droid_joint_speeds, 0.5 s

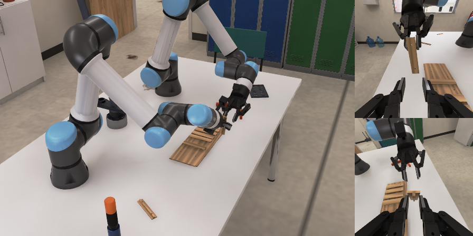R joints 5 16 115 136 35 -70, 557 -46 185, -1 82 -57, 98 -11 -18, 22. L joints -1 20 121 139 25 88, 554 74 149, 0 -90 -43, -100 0 0, 36. Camera 1014 -1300 1013, -40 76 -52, 89 45 -2

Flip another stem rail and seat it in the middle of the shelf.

[0.02, 0.09, 0.06, 0.36, -0.27, -0.19, 0.80, 0.00, 0.00, 0.00, 0.00, 0.00, 0.00, 0.58]
